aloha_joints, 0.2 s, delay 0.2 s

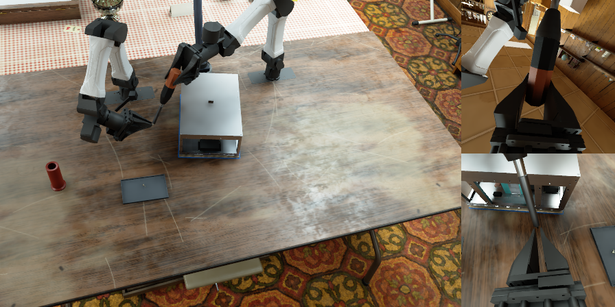R joints -29 13 124 68 40 47, 305 -262 852, 14 80 -58, 99 -5 16, 10. L joints 68 5 118 -39 101 6, 286 -176 1024, 55 -83 9, 83 54 -12, 34. Camera 1401 -410 2071, -58 25 -78, 29 95 9
[1.183, 0.089, 2.058, -0.673, 1.771, 0.103, 0.45, -0.506, 0.225, 2.171, 1.180, 0.692, 0.827, 0.13]

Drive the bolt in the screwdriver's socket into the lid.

[1.183, 0.089, 2.058, -0.673, 1.771, 0.103, 0.31, -0.499, 0.224, 2.180, 1.164, 0.688, 0.839, 0.13]
